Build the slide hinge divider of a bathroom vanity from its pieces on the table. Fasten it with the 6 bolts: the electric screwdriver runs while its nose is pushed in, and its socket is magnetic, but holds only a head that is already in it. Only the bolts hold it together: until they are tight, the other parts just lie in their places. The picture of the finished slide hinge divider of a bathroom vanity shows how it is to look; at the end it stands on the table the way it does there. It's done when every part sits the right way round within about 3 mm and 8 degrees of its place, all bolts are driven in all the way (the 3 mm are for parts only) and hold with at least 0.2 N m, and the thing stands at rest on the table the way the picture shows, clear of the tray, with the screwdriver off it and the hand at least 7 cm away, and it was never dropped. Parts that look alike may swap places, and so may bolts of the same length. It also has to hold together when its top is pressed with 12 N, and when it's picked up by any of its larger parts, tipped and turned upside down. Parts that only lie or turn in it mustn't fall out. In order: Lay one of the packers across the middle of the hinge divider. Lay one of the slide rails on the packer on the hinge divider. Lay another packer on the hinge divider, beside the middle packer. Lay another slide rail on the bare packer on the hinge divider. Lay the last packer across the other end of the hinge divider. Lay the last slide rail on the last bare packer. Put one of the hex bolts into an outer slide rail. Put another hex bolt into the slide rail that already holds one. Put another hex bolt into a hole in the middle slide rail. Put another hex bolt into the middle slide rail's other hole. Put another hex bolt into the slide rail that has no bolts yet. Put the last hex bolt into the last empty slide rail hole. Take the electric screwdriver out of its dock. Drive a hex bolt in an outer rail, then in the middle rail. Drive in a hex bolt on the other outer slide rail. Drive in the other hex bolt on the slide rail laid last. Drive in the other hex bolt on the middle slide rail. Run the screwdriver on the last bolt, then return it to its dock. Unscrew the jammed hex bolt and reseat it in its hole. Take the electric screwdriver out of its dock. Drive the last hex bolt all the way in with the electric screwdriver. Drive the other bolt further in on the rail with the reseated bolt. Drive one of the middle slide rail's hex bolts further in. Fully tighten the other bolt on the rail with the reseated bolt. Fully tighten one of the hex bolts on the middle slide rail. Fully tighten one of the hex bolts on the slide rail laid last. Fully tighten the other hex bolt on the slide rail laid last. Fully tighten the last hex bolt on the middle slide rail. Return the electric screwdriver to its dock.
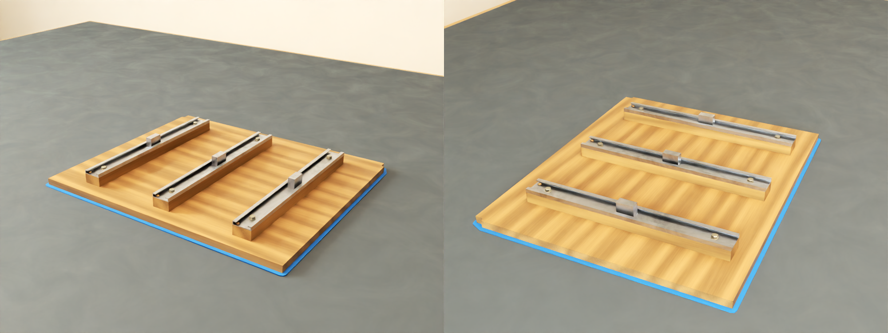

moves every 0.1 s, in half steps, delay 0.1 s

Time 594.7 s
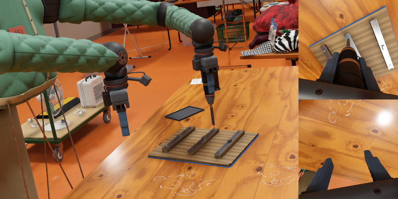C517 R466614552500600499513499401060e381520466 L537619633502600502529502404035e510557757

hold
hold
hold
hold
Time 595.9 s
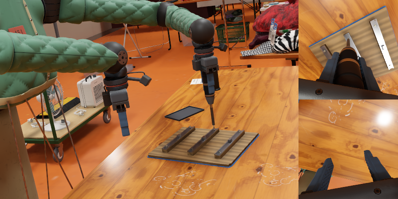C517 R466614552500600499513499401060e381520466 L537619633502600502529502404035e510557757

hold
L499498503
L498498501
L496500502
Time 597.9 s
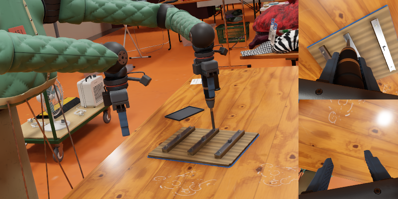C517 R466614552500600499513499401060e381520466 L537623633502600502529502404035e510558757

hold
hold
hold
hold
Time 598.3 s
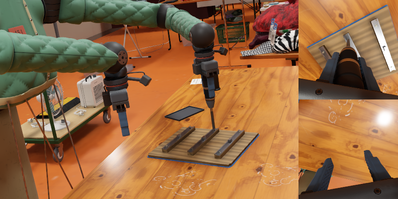C517 R466614552500600499513499401060e381520466 L537623633502600502529502404035e510558757

hold
hold
hold
hold
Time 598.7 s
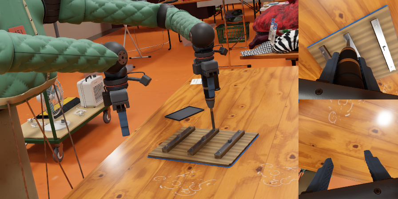C517 R466614552500600499513499401060e381520466 L537623633502600502529502404035e510558757

hold
hold
hold
hold
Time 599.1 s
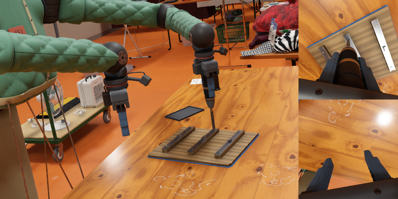C517 R466614552500600499513499401060e381520466 L537623633502600502529502404035e510558757

hold
hold
hold
hold
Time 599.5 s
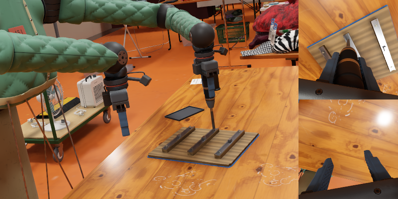C517 R466614552500600499513499401060e381520466 L537623633502600502529502404035e510558757

hold
hold
hold
hold
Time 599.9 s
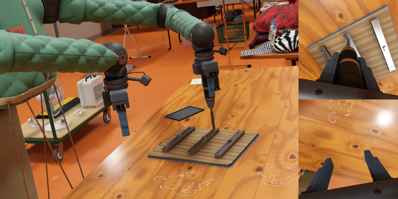C517 R466614552500600499513499401060e381520466 L537623633502600502529502404035e510558757

hold
hold
hold
hold
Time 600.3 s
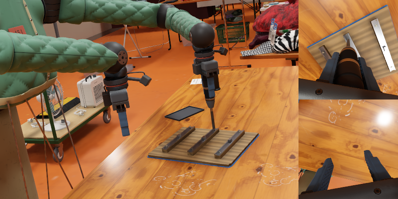C517 R466614552500600499513499401060e381520466 L537623633502600502529502404035e510558757

hold
hold
hold
hold
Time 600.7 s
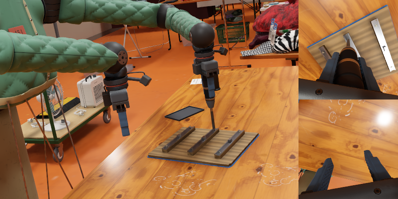C517 R466614552500600499513499401060e381520466 L537623633502600502529502404035e510558757

hold
hold
hold
hold
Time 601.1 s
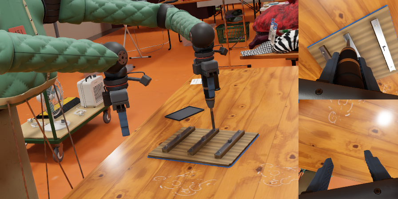C517 R466614552500600499513499401060e381520466 L537623633502600502529502404035e510558757

hold
hold
hold
hold
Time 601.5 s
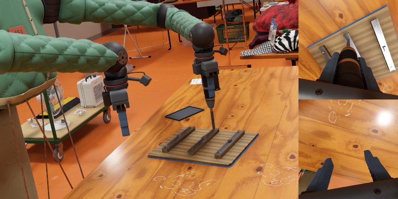C517 R466614552500600499513499401060e381520466 L537623633502600502529502404035e510558757

hold
hold
hold
hold
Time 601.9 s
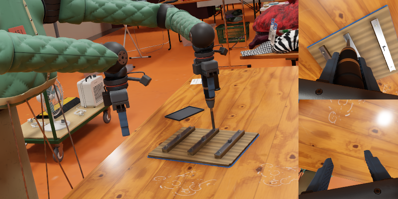C517 R466614552500600499513499401060e381520466 L537623633502600502529502404035e510558757

hold
hold
hold
hold
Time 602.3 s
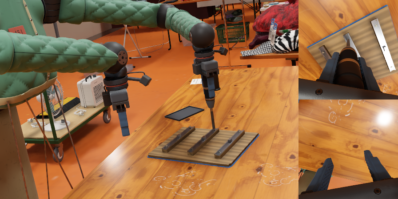C517 R466614552500600499513499401060e381520466 L537623633502600502529502404035e510558757

hold
hold
hold
hold
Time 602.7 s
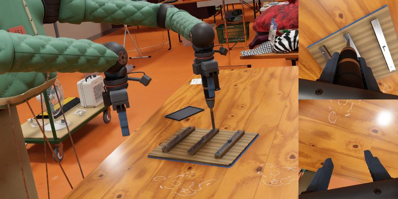C517 R466614552500600499513499401060e381520466 L537623633502600502529502404035e510558757

hold
hold
hold
hold
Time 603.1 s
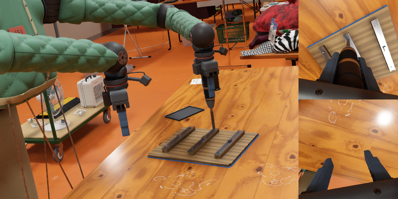C517 R466614552500600499513499401060e381520466 L537623633502600502529502404035e510558757

hold
hold
hold
hold
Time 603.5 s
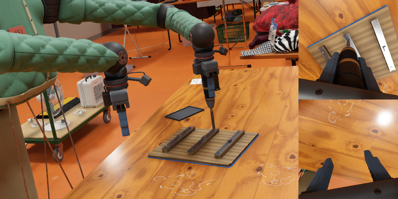C517 R466614552500600499513499401060e381520466 L537623633502600502529502404035e510558757

hold
hold
hold
hold
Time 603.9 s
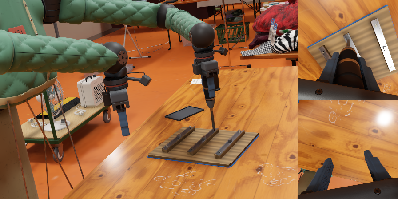C517 R466614552500600499513499401060e381520466 L537623633502600502529502404035e510558757

hold
hold
hold
hold
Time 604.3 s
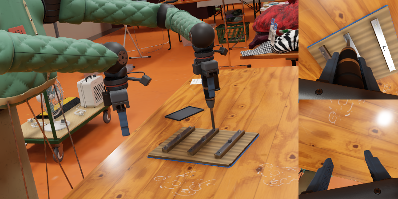C517 R466614552500600499513499401060e381520466 L537623633502600502529502404035e510558757

hold
hold
hold
hold
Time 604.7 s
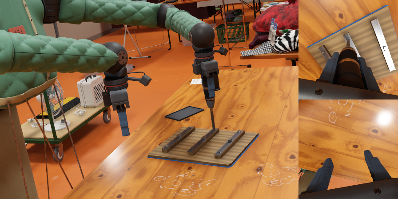C517 R466614552500600499513499401060e381520466 L537623633502600502529502404035e510558757

hold
hold
hold
hold
